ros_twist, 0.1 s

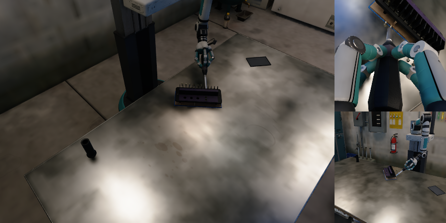R 497 52 97, 59 -57 -57, -79 -56 -26, 26, tips 0 -22 143, 17 -6 144, 8 17 143, -16 17 144, -23 -9 144. Base. Camera 1103 -917 973, -45 46 -76, 73 69 -1

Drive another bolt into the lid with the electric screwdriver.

twist: {linear: {x: -0.023, y: 0.019, z: -0.034}, angular: {x: -0.16, y: -0.16, z: -0.01}}
gripper: {position: 0.012}
thumb: {thumb_x: 0.000, thumb_y: 0.000, thumb_z: 0.000}
index: {index_x: 0.000, index_y: 0.000, index_z: 0.000}
middle: {middle_x: 0.000, middle_y: 0.000, middle_z: 0.000}
ring: {ring_x: 0.000, ring_y: 0.000, ring_z: 0.000}
little: {little_x: 0.010, little_y: -0.009, little_z: -0.010}
cmd_vel: {linear: {x: 0.000, y: 0.000}, angular: {z: 0.00}}
